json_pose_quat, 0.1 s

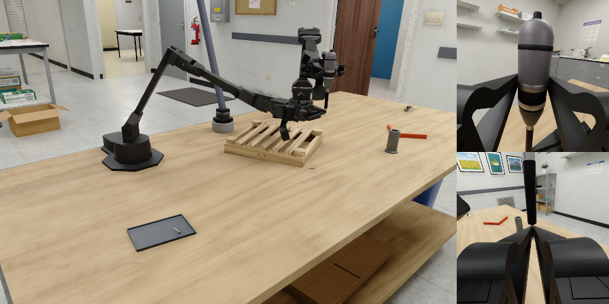R 500 39 186, 60 79 -11, 80 -61 -1, 2. L 509 41 325, 77 -63 7, -64 -77 -2, 35. Camera 1199 -960 512, -71 59 -37, 64 77 0
{"right": {"position": [0.500, 0.039, 0.186], "rotation": [0.299, -0.668, -0.328, -0.597], "gripper": 0.002}, "left": {"position": [0.509, 0.041, 0.325], "rotation": [0.241, 0.638, -0.236, 0.692], "gripper": 0.035}}

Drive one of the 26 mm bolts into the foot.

{"right": {"position": [0.501, 0.039, 0.187], "rotation": [0.299, -0.668, -0.327, -0.599], "gripper": 0.000}, "left": {"rotation": [0.242, 0.637, -0.236, 0.693], "gripper": 0.025}}
